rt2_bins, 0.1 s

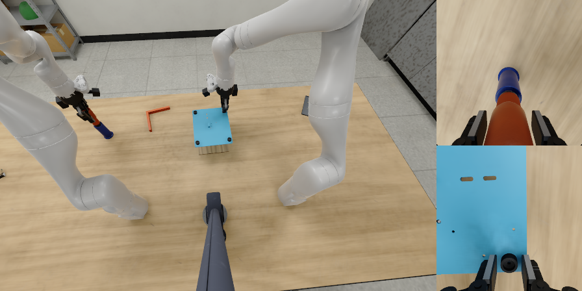R 470 -81 140, 0 0 -100, 100 0 0, 26. L 445 523 172, -2 3 -100, -92 -40 0, 47. Camera -96 -5 807, 47 -4 -88, -8 -100 0

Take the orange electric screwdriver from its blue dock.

0 128 128 128 128 128 128 177 128 129 128 128 128 128 116
